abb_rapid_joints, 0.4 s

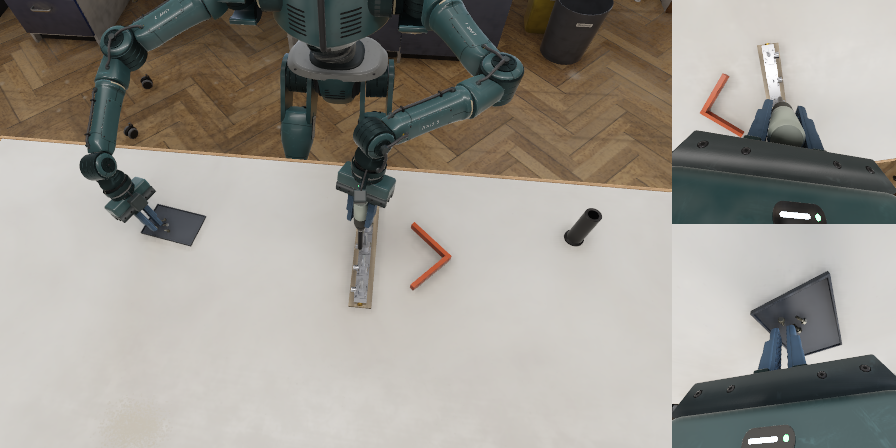R joints 64 58 -83 62 107 -61 -71, 530 -414 28, 15 34 -93, -91 41 0, 9. L joints 87 33 -87 89 78 -79 37, 557 130 196, 24 -8 -97, -34 -94 0, 32. Torso joints 386. Base. Camera 1078 169 1035, -51 -9 -86, -12 99 -3
T_ROB_R: MoveAbsJ [64.2,58.2,-83.4,61.6,107.1,-61.2,-71.2], vmax, fine, tool0;
T_ROB_R: g_MoveTo 9.2;
T_ROB_L: MoveAbsJ [87.3,33.4,-87.0,89.1,78.4,-79.5,36.6], vmax, fine, tool0;
T_ROB_L: g_MoveTo 31.9;
Set_torso [386.4];
Set_base [0.0,0.0,0.0];

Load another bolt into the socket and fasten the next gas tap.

T_ROB_R: MoveAbsJ [63.1,57.2,-83.2,60.1,107.4,-60.3,-72.1], vmax, fine, tool0;
T_ROB_R: g_MoveTo 9.6;
T_ROB_L: MoveAbsJ [86.2,33.7,-87.3,89.4,77.5,-78.5,36.7], vmax, fine, tool0;
T_ROB_L: g_MoveTo 0.0;
